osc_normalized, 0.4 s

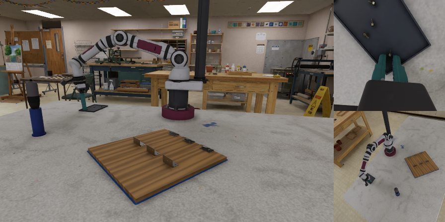R 32 -524 16, -7 6 -100, 71 70 -1, 11. Camera 1015 151 295, -95 -20 -26, -21 98 2

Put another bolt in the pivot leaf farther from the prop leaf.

[0.000, 0.000, 0.000, 0.000, 0.000, 0.000, 0.92]
